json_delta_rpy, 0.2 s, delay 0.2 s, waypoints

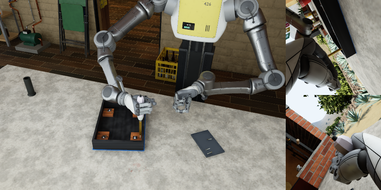R 667 -69 229, -34 94 4, 94 34 4, 0, tips 23 66 114, 22 45 69, 5 44 69, -11 40 64. L 574 24 126, 97 10 -23, -8 99 9, 0, tips 19 -47 121, 20 -54 122, 7 -49 67, -11 -46 60. Base. Camera 1455 127 863, -77 -25 -59, -32 95 0

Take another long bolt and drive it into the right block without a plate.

{"right": {"position": {"x": 0.3, "y": -0.7, "z": 2.0}, "rotation": {"roll": 0.3, "pitch": 0.1, "yaw": 0.0}, "thumb": {"thumb_x": 1.2, "thumb_y": 3.3, "thumb_z": -3.0}, "index": {"index_x": 0.2, "index_y": 6.1, "index_z": -5.9}, "middle": {"middle_x": -0.2, "middle_y": 3.0, "middle_z": -3.0}, "ring": {"ring_x": -0.4, "ring_y": 6.7, "ring_z": -6.4}}, "left": {"position": {"x": 0.1, "y": 0.5, "z": -0.1}, "thumb": {"thumb_x": 3.0, "thumb_y": -25.6, "thumb_z": -14.9}, "index": {"index_x": 5.4, "index_y": 22.6, "index_z": -16.8}, "middle": {"middle_x": -0.1, "middle_y": 0.5, "middle_z": 0.3}, "ring": {"ring_x": 0.0, "ring_y": -0.2, "ring_z": 0.6}}, "base": {"forward": 0.0, "left": 0.8, "turn_left": 0.0}}
